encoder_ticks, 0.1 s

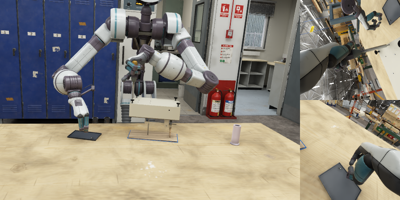R joints 30 43 -14 99 47 -60 9, 687 -361 46, -2 13 -99, 99 17 0, 0, tips 24 46 133, 27 71 136, 8 55 92. L joints 63 23 -66 126 -11 -74 -13, 655 -96 334, 90 27 -35, -32 94 -10, 0, tips 84 -117 98, 31 -44 86, 7 -46 75. Torso joints 517. Base. Camera 1963 -282 532, -95 18 -24, 17 98 6
2384,2537,1885,3171,2578,1360,2149,0,24,46,133,27,71,136,8,55,92,2761,2308,1294,3483,1918,1208,1897,0,84,-117,98,31,-44,86,7,-46,75,517,0,0,2048

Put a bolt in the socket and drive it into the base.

2384,2537,1885,3171,2578,1360,2149,0,24,46,133,27,71,136,8,55,93,2762,2306,1295,3483,1921,1206,1897,0,84,-117,99,31,-45,82,8,-49,71,517,0,0,2048
